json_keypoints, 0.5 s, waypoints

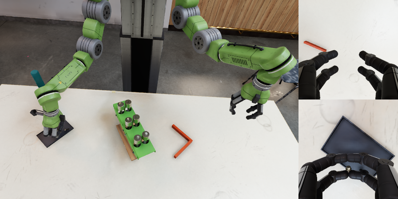R 512 -387 792, 8 -16 -98, -100 2 -9, 0, tips 18 -6 129, 18 4 129, -18 8 129, -18 -8 129. L 499 441 1019, 0 0 -100, 35 94 0, 42, tips 18 29 147, 18 -29 147, -18 -29 146, -18 29 147. Base. Camera 970 25 1591, -66 4 -75, -2 100 7
{"right": {"points": [501.8, -368.0, 909.6, 521.6, -387.7, 792.4, 501.6, -387.3, 790.7], "thumb": [18.4, -6.2, 129.3], "index": [18.4, 4.3, 129.3], "middle": [-18.4, 7.9, 129.4], "ring": [-18.4, -7.5, 129.3]}, "left": {"points": [498.8, 440.6, 1139.3, 509.6, 470.0, 1019.4, 487.9, 411.8, 1019.2], "thumb": [18.4, 29.1, 146.6], "index": [18.4, -29.0, 146.6], "middle": [-18.4, -28.9, 146.4], "ring": [-18.4, 29.2, 146.5]}, "base": [0.0, 0.0, 0.000]}

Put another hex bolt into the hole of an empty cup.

{"right": {"points": [475.1, -187.7, 1027.0, 524.1, -231.3, 926.0, 505.4, -236.7, 921.2], "thumb": [18.4, 1.3, 124.3], "index": [18.4, -6.9, 121.8], "middle": [-18.4, -3.9, 122.1], "ring": [-18.4, 4.0, 122.5]}, "left": {"points": [498.6, 441.1, 1139.1, 509.4, 470.2, 1019.2, 487.9, 412.5, 1019.0], "thumb": [18.4, 28.2, 146.9], "index": [18.4, -28.6, 146.7], "middle": [-18.4, -29.5, 146.3], "ring": [-18.4, 29.9, 146.6]}, "base": [0.2, 0.0, 0.000]}
